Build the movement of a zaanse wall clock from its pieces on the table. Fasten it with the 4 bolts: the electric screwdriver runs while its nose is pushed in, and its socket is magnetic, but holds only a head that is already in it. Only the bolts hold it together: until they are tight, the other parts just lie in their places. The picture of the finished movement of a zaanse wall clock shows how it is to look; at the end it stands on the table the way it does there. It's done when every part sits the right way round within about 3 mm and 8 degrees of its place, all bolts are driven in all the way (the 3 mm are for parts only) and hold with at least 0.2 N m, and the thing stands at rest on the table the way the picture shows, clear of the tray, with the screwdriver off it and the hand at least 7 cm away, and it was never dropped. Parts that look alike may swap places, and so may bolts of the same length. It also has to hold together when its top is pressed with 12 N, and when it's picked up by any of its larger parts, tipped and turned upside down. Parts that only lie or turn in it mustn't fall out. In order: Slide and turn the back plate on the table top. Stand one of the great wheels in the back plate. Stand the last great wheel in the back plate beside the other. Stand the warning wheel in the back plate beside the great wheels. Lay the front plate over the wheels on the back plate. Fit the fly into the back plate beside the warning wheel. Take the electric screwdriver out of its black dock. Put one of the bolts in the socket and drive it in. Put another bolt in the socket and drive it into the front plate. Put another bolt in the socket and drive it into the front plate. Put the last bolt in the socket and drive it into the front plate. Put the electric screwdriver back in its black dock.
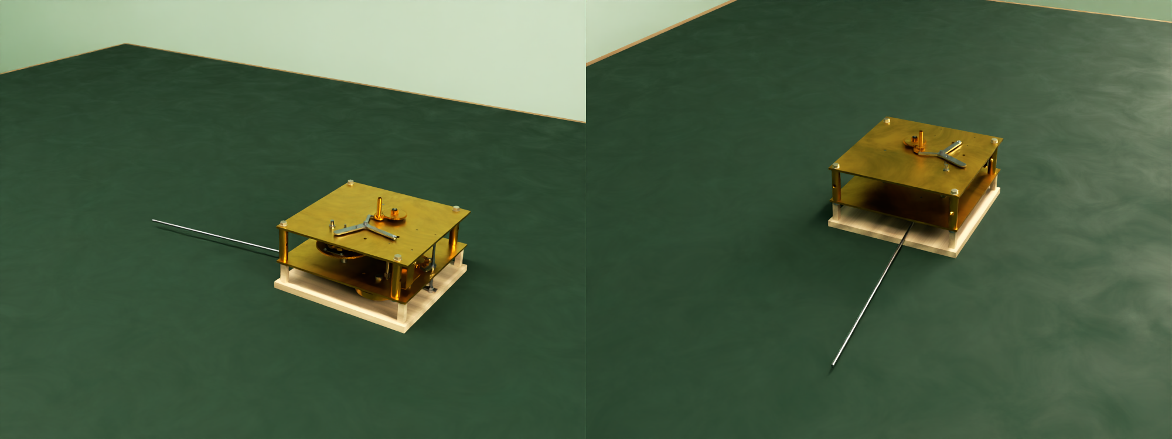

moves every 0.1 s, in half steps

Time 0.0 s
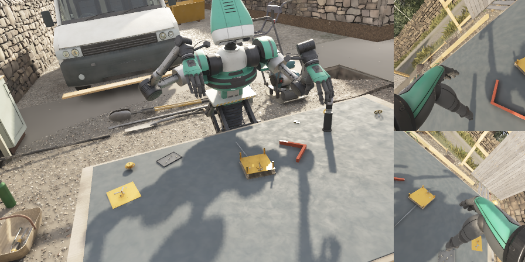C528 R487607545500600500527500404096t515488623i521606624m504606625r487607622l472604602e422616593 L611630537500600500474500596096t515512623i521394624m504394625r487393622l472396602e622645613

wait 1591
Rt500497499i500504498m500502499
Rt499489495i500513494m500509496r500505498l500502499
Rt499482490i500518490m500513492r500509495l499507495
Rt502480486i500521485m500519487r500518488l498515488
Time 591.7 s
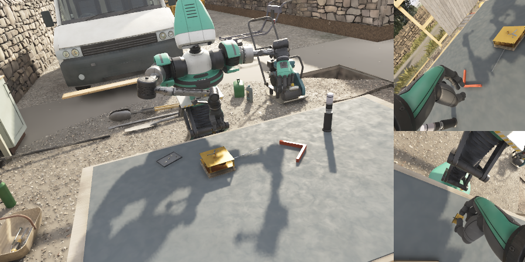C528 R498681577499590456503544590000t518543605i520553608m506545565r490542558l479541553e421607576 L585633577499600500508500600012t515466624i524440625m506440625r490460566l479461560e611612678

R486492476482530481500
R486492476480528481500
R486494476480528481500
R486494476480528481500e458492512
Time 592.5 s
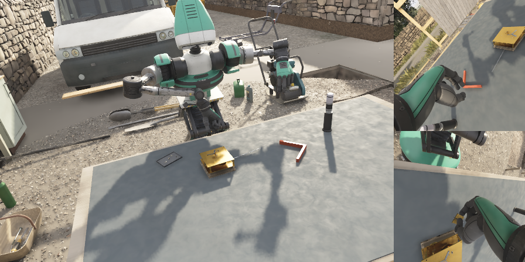C528 R493678566499575433551558564000t518542605i519553608m506545565r490542558l479541553e403606581 L584634577499600499510501600012t515466624i524440625m506440625r490460566l479461560e611613678

R486494476480528481500 L468516494487514501500
R487494476480530481500 L457524491481518501500
R488494474480530481500 L445528490477522502500
R488494474480528481500 L439532489475526502500
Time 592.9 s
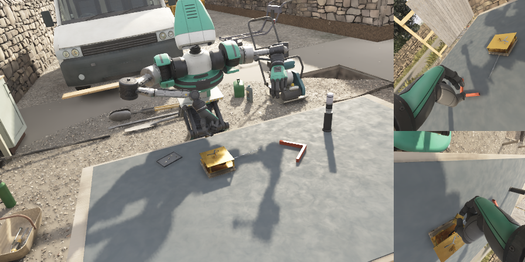C528 R490677560493565425570557543000t518542605i519553608m506545565r490542558l479541553e398608583 L576638575498599487521513597012t515466624i524440625m506440625r490460566l479461560e611613682

R490494475480528481500 L435532488472528503500
R490494475480528481500 L435534488470528503500
R490494473480530482500 L437538486470528503500
R490494473478530482500 L439538487472528503500
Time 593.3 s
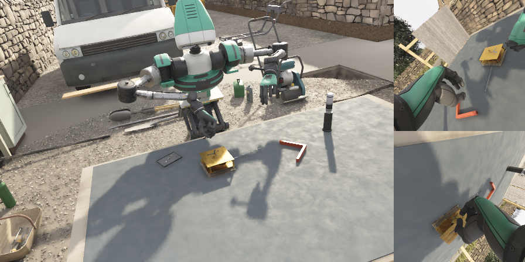C528 R487675554485556419584551520000t518542605i519553608m506545565r490542558l479541553e395612585 L563645571492595469539532586012t515466624i524440625m506440625r490460566l479461560e610614684

R490494473478530480500e500518502 L440538485472528503500
R488494472480528481500 L439536487472528503500
R488492472480528481500 L437536488472528503500
R490494475480530482500 L437538488472528503500
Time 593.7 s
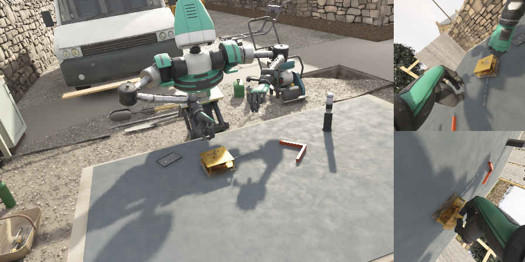C528 R485674548475547415592539495000t518542605i519553608m506545565r490542558l479541553e395616585 L550652568483587453554548569012t515466624i524440625m506440625r490460566l479461560e610618681

R490494473480530482500 L435538488472528503500
R490494473480528482500 L435538488473528501500
R488494472480528481500 L434536485473528501500
R488494472478530480500 L436536484473528501500
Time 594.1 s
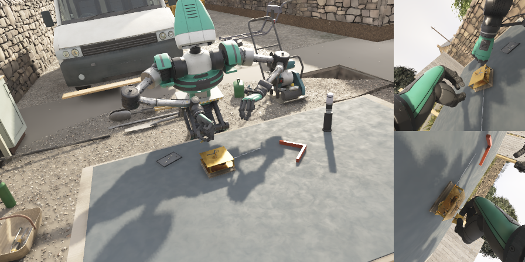C528 R482672543463540416593524471000t518542605i519553608m506545565r490542558l479541553e397621585 L536660564472577442565560547012t515466624i524440625m506440625r490460566l479461560e608628674

R488494472478530480500 L438538484471528501500
R490494473480530482500 L438540482470528503500
R490494473480528482500e529516493 L438540482470528503500e433612481
R492496473482528483500 L438538482470528503500
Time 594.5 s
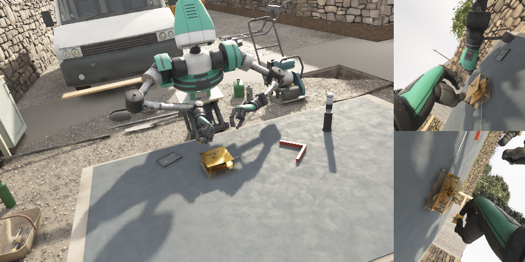C528 R480671537451534420586506450000t518542605i519553608m506545565r490542558l479541553e402626583 L523667561458564436571568521012t515466624i524440625m506440625r490460566l479461560e598651670

R492498475482526483500 L440536483471526501500
R493508480485522486500 L448534485475524502500
R496516484488516491500 L456526487479520501500
R496522491493510494500 L469518490485514500500
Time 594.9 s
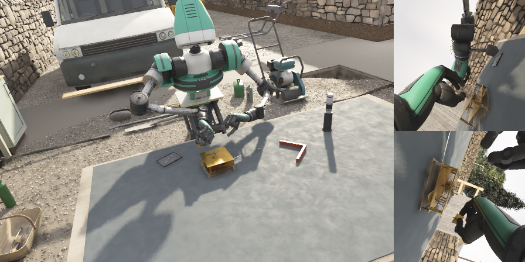C528 R478672533442531425577492437000t518542605i519553608m506545565r490542558l479541553e407630583 L512673557446551433571570496012t515466624i524440625m506440625r490460566l479461560e584665664

R499524498497504497500 L479512495492508500500
R498520500 L490504498496504499500
R500516500 L496500499
R500508500
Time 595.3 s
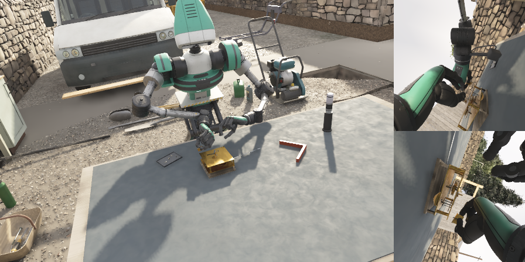C528 R478677532441531425576490436000t518542605i519553608m506545565r490542558l479541553e408633583 L509675556444549433571570491012t515466624i524440625m506440625r490460566l479461560e581667662

L500500500
Ri500498499
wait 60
R500500500
R499504498
R499506496
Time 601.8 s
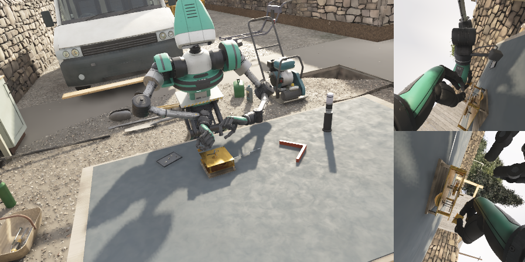C528 R478677532441531425576490436000t518543605i519553608m506545565r490542558l479541553e408633583 L509675556444549433571570491012t515466624i524440625m506440625r490460566l479461560e581667662

R501506496
R501506496
R500504498
R500504500
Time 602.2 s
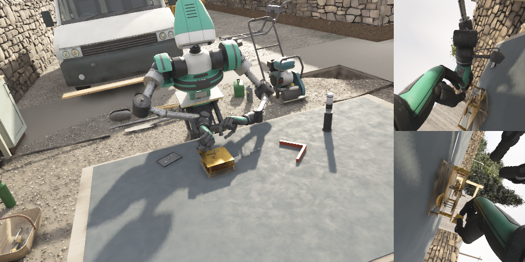C528 R478679531441531425576490436000t518543605i519553608m506545565r490542558l479541553e409634583 L509675556444549433571570491012t515466624i524440625m506440625r490460566l479461560e581667662

hold
R500502502
R500502500
hold
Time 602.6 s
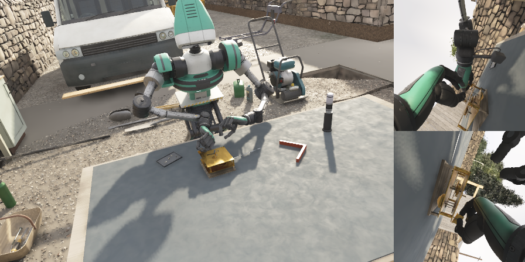C528 R478679531441531425576490436000t518543605i519553608m506545565r490542558l479541553e409634583 L509675556444549433571570491012t515466624i524440625m506440625r490460566l479461560e581667662

R500502500
hold
hold
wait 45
R500500502
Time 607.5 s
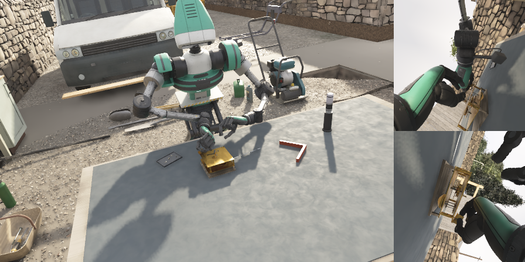C528 R478680531441531425576490436000t518543605i519553608m506545565r490542558l479541553e409634583 L509675556444549433571570491012t515466624i524440625m506440625r490460566l479461560e581667662

R501500504
R503500505
R503500505
R503500505t500502499i501497498
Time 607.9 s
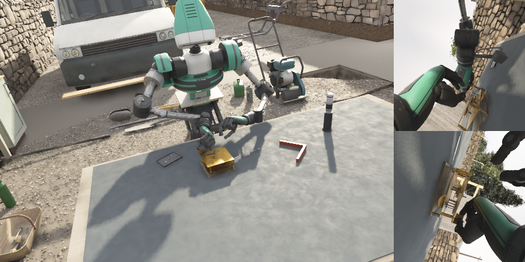C528 R478680532441531425576490436000t518543605i519552608m506545565r490542558l479541553e409634583 L509675556444549433571570491012t515466624i524440625m506440625r490460566l479461560e581667662

hold
R501500502
Rm500499500
hold
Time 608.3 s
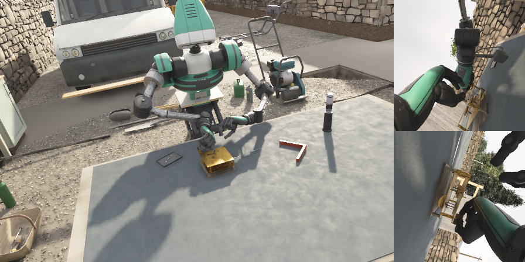C528 R478680532441531425576490436000t518543605i520552607m506544565r490542558l479541553e409635583 L509675556444549433571570491012t515466624i524440625m506440625r490460566l479461560e581667662

hold
hold
hold
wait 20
Rt501502500
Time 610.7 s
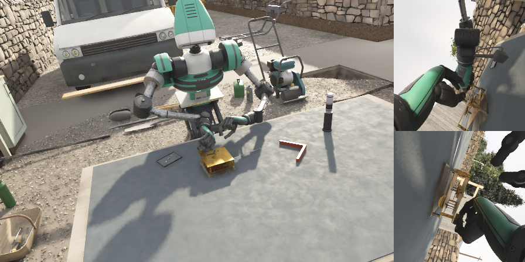C528 R478680532441531425576490436000t518543605i520552607m506544565r490542558l479541553e409635583 L509675556444549433571570491012t515466624i524440625m506440625r490460566l479461560e581667662

hold
hold
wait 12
Rt501502499
hold
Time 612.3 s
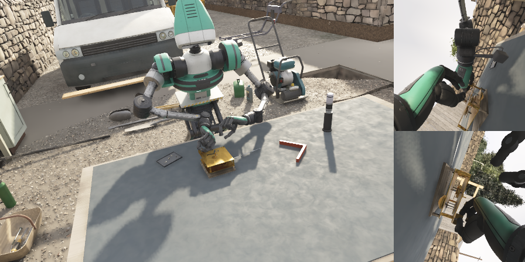C528 R478680532441531425576490436000t518544605i520552608m506544565r490542558l479541553e409635583 L509675556444549433571570491012t515466624i524440625m506440625r490460566l479461560e581667662

hold
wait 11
Rt500501499i500499499
Rt500501500i500499500
Rt500499500i500501500
